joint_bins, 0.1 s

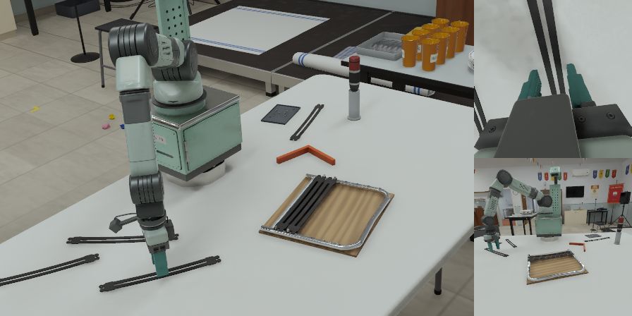R joints 57 59 6 99 -13 23 -102, 300 -418 31, 0 0 -100, 87 -50 0, 42. Camera 1361 -1194 1006, -62 63 -47, 74 67 -8

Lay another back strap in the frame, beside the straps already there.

128 129 128 127 128 127 128 114
